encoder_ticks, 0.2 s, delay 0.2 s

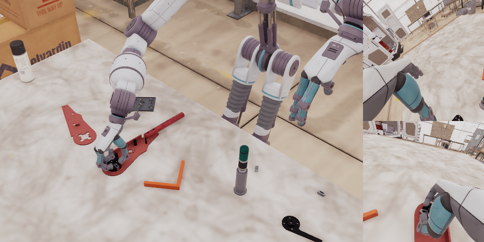R joints 49 30 -55 87 24 -55 68, 760 -69 780, 3 34 -94, 98 -18 -4, 12, tips 24 34 133, 26 79 135, 9 54 85. L joints 34 79 11 112 78 -89 19, 555 551 1314, 0 0 -100, -100 0 0, 119, tips 21 14 152, 30 -130 154, 6 -130 154. Torso joints 544. Base. Camera 1337 900 1970, -52 -54 -66, -70 71 -3
2605,2388,1421,3035,2321,1426,2821,12,24,34,133,26,79,135,9,54,85,2432,2944,2172,3317,2936,1032,2262,119,21,14,152,30,-130,154,6,-130,154,544,0,0,2048

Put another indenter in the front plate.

2607,2395,1425,3051,2327,1414,2820,12,24,36,133,26,79,134,9,54,92,2430,2943,2175,3317,2935,1031,2262,119,21,13,152,30,-130,154,6,-130,154,544,0,0,2048
